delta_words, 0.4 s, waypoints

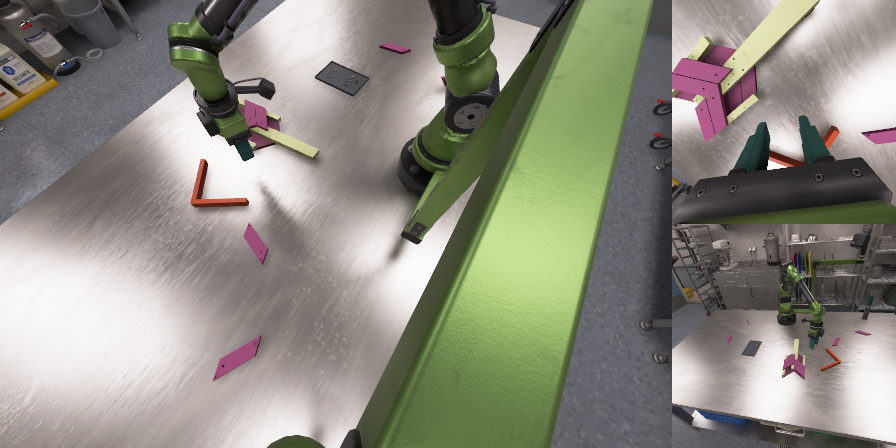R -215 433 381, -7 99 10, 55 12 -83, 42. Camera 1282, 0 92 40, 100 0 0

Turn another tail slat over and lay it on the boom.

R right 10 down 7 near 94 tipnear 3 cw 38 tipright 1
